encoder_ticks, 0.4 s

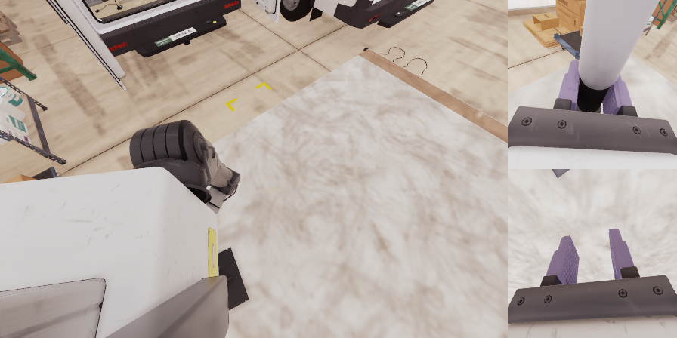R joints 100 60 -94 114 97 -93 8, 470 -301 1191, -1 0 -100, -71 71 1, 40. L joints 10 17 -127 107 83 -68 90, -273 96 891, -97 24 -8, 24 97 0, 29. Torso joints 452. Base. Camera 168 60 1579, 5 42 -91, 99 -12 0
3187,2733,983,3340,3148,995,2143,40,2158,2239,602,3270,2992,1270,3075,29,452,0,0,2048

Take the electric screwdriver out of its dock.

3186,2734,984,3340,3149,998,2141,40,2160,2245,600,3323,2971,1270,3117,1,452,0,0,2048
